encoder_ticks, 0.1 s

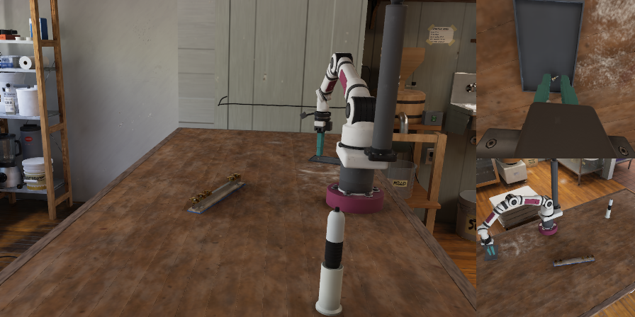R joints 83 60 65 -18 64 102, 62 -518 35, 0 0 -100, 38 92 0, 16. Camera 251 1308 470, 8 -96 -25, -100 -9 2
2996,2731,2786,1847,2776,3207,16

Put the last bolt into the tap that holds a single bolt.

2994,2731,2788,1847,2776,3403,16
